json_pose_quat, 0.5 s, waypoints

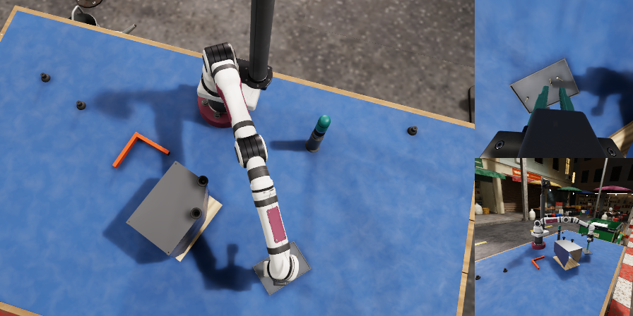R 479 307 44, 0 0 -100, 29 -96 0, 22. Camera 560 228 1307, -29 -10 -95, -29 96 -1
{"arm": {"position": [0.479, 0.307, 0.044], "rotation": [0.001, -0.989, -0.145, -0.001], "gripper": 0.022}}

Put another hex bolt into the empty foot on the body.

{"arm": {"position": [0.479, 0.310, 0.039], "rotation": [0.001, -0.952, -0.305, -0.001]}}
